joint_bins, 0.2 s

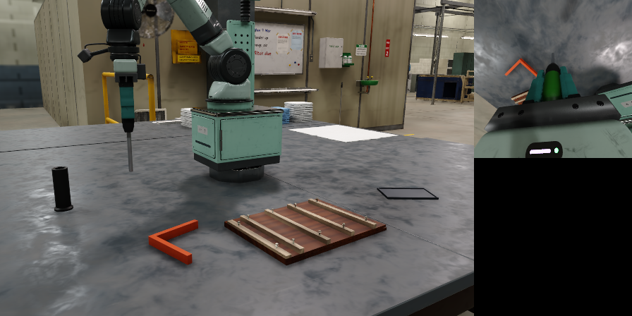R joints 94 35 46 106 -31 53 -111, 228 -431 270, -1 0 -100, -98 21 1, 29. Camera 1164 -663 371, -85 48 -22, 50 87 0

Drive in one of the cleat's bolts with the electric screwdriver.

107 128 126 134 127 122 150 1
